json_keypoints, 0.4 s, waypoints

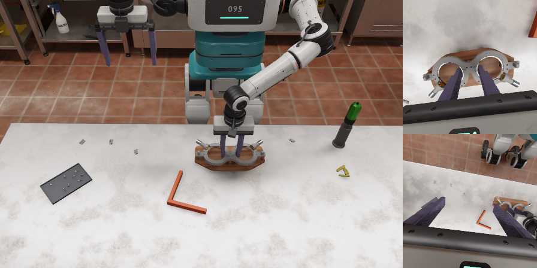R 382 -334 366, 0 0 -100, 0 100 0, 128. L 491 -17 46, 1 0 -100, -2 -100 0, 44. Base. Camera 1245 -138 984, -67 2 -74, 2 100 0
{"right": {"points": [382.5, -334.0, 486.2, 382.8, -407.7, 366.1, 382.2, -259.7, 366.4]}, "left": {"points": [490.5, -16.9, 165.5, 490.6, -48.7, 45.6, 491.8, 14.8, 45.5]}, "base": [0.0, 0.0, 0.000]}

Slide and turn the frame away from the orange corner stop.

{"right": {"points": [382.2, -334.0, 486.5, 382.6, -407.8, 366.4, 382.0, -259.8, 366.6]}, "left": {"points": [473.0, -10.5, 164.1, 481.0, -31.6, 44.1, 465.0, 10.2, 44.1]}}
